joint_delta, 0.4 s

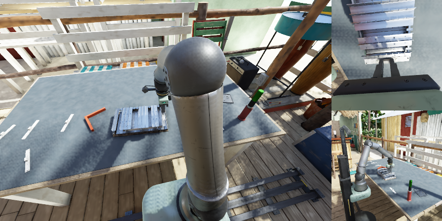R joints -25 18 -22 112 8 51 94, 491 52 104, 1 0 -100, 100 -9 1, 17. Torso joints 380. Base. Camera 10 134 630, 66 -14 -74, -20 -98 0

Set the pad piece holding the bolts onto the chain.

R500503502505502492498494 B500500500
